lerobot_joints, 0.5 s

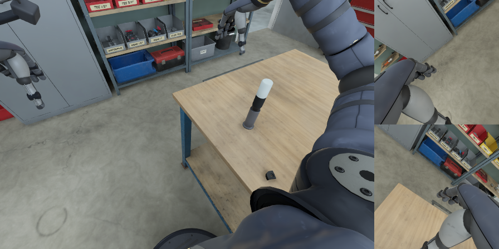R joints 74 73 -39 100 77 -91 21, 521 -430 317, 0 0 -100, 100 0 0, 96, tips 15 -12 123, 21 106 124, 4 106 125, -13 107 122, -28 104 102. L joints 77 22 -43 102 46 -115 50, 569 109 307, 1 0 -100, -100 0 -1, 96, tips 15 12 123, 21 -106 124, 4 -106 125, -13 -107 122, -28 -104 102. Torso joints 606. Base. Head -30 50. Camera 118 -38 553, 56 -32 -77, -50 -87 0
{"right_j1.pos": 74.2, "right_j2.pos": 72.8, "right_j3.pos": -39.4, "right_j4.pos": 100.0, "right_j5.pos": 76.7, "right_j6.pos": -91.2, "right_j7.pos": 20.5, "right_grip.pos": 100, "right_thumb_x.pos": 15.0, "right_thumb_y.pos": -12.0, "right_thumb_z.pos": 123.1, "right_index_x.pos": 21.1, "right_index_y.pos": 105.6, "right_index_z.pos": 124.2, "right_middle_x.pos": 4.0, "right_middle_y.pos": 106.2, "right_middle_z.pos": 125.3, "right_ring_x.pos": -12.5, "right_ring_y.pos": 106.7, "right_ring_z.pos": 121.6, "right_little_x.pos": -28.1, "right_little_y.pos": 104.4, "right_little_z.pos": 102.2, "left_j1.pos": 77.0, "left_j2.pos": 22.0, "left_j3.pos": -42.9, "left_j4.pos": 102.2, "left_j5.pos": 45.5, "left_j6.pos": -114.6, "left_j7.pos": 50.0, "left_grip.pos": 100, "left_thumb_x.pos": 15.0, "left_thumb_y.pos": 12.0, "left_thumb_z.pos": 123.1, "left_index_x.pos": 21.1, "left_index_y.pos": -105.7, "left_index_z.pos": 124.2, "left_middle_x.pos": 4.0, "left_middle_y.pos": -106.2, "left_middle_z.pos": 125.3, "left_ring_x.pos": -12.6, "left_ring_y.pos": -106.9, "left_ring_z.pos": 121.5, "left_little_x.pos": -28.2, "left_little_y.pos": -104.4, "left_little_z.pos": 102.2, "t1.pos": 606.1, "forward.pos": 0.0, "left.pos": 0.0, "turn_left.pos": 0.0, "pan.pos": -29.9, "tilt.pos": 50.0}

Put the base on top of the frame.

{"right_j1.pos": 74.2, "right_j2.pos": 72.7, "right_j3.pos": -39.5, "right_j4.pos": 99.9, "right_j5.pos": 76.6, "right_j6.pos": -91.2, "right_j7.pos": 20.5, "right_grip.pos": 100, "right_thumb_x.pos": 14.9, "right_thumb_y.pos": -11.9, "right_thumb_z.pos": 123.1, "right_index_x.pos": 21.1, "right_index_y.pos": 105.6, "right_index_z.pos": 124.2, "right_middle_x.pos": 3.9, "right_middle_y.pos": 106.2, "right_middle_z.pos": 125.3, "right_ring_x.pos": -12.6, "right_ring_y.pos": 106.7, "right_ring_z.pos": 121.6, "right_little_x.pos": -28.2, "right_little_y.pos": 104.3, "right_little_z.pos": 102.2, "left_j1.pos": 77.0, "left_j2.pos": 22.0, "left_j3.pos": -42.9, "left_j4.pos": 102.1, "left_j5.pos": 45.5, "left_j6.pos": -114.5, "left_j7.pos": 50.0, "left_grip.pos": 100, "left_thumb_x.pos": 15.0, "left_thumb_y.pos": 12.0, "left_thumb_z.pos": 123.1, "left_index_x.pos": 21.1, "left_index_y.pos": -105.7, "left_index_z.pos": 124.2, "left_middle_x.pos": 4.0, "left_middle_y.pos": -106.2, "left_middle_z.pos": 125.3, "left_ring_x.pos": -12.6, "left_ring_y.pos": -106.9, "left_ring_z.pos": 121.5, "left_little_x.pos": -28.2, "left_little_y.pos": -104.4, "left_little_z.pos": 102.2, "t1.pos": 606.1, "forward.pos": -141.8, "left.pos": 0.0, "turn_left.pos": 0.0, "pan.pos": -29.8, "tilt.pos": 50.0}
